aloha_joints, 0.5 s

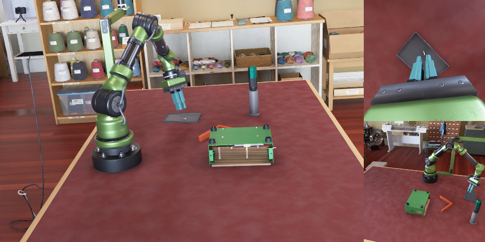R joints -54 40 24 92 -55 75 -64, 197 400 57, 21 -20 -96, -69 -72 0, 11. Camera 380 -1506 680, -9 94 -34, 99 7 -8
[-0.942, 0.699, 0.416, 1.609, -0.956, 1.305, -1.120, 0.11]

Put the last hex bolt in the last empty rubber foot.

[-0.869, 0.714, 0.423, 1.677, -0.979, 1.210, -1.096, 0.11]
